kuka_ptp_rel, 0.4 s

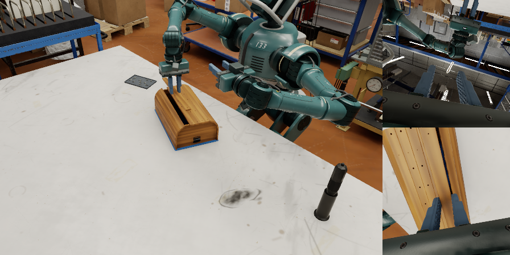R joints 118 10 -110 77 -58 79 -23, 489 8 943, 0 8 -100, 99 -11 0, 21. L joints 98 73 -81 91 -3 72 107, 438 241 1141, 0 -100 -1, 100 0 0, 40. Torso joints 266. Base. Camera 944 1018 1586, -37 -71 -60, -89 46 1

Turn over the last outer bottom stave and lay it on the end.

R: PTP_REL {A1 -2.96, A2 -2.62, A3 -2.47, A4 -0.60, A5 -2.52, A6 -0.98, A7 1.48}
R: GRIP(20.2)
